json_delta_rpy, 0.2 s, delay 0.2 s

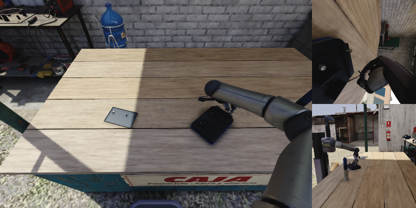R 512 -370 61, -47 -40 -79, 65 -76 0, 0, tips 15 34 90, 16 45 91, 6 38 55, -8 35 49. Base. Head 0 50. Camera 128 -2 583, 64 0 -77, 0 -100 0

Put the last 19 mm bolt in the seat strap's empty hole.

{"arm": {"position": {"x": -1.5, "y": -0.6, "z": -5.2}, "rotation": {"roll": -3.2, "pitch": 3.6, "yaw": -0.2}, "middle": {"middle_x": 0.0, "middle_y": 0.0, "middle_z": -0.9}, "ring": {"ring_x": 0.0, "ring_y": 1.0, "ring_z": -0.9}}}
